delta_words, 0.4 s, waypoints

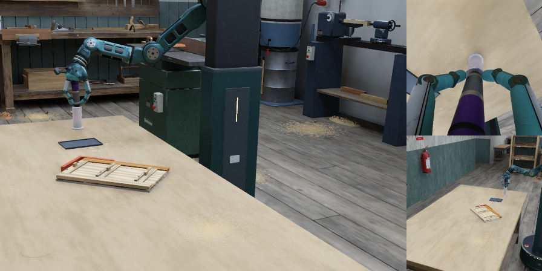R -527 471 2289, -2 100 -4, 68 4 73, 32, tips 0 -25 151, 21 12 151, -21 12 150. Base. Camera 593, 1 26 97, 100 -3 0

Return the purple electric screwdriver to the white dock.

R down 1 tipaway 0 open 24t500489501i510506501m490506502 B500500500
